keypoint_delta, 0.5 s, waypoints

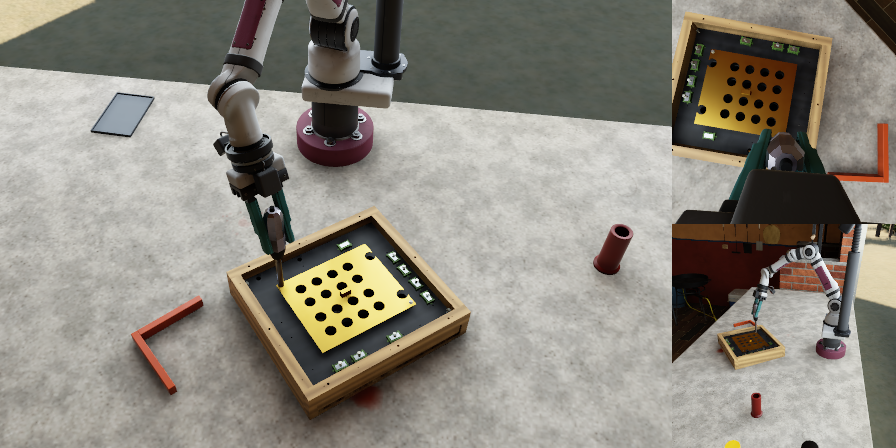R -92 790 697, 21 94 -28, -81 1 -59, 29. Camera 966, 0 73 68, 100 0 0

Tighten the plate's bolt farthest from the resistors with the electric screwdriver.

R500504500476500483524499517
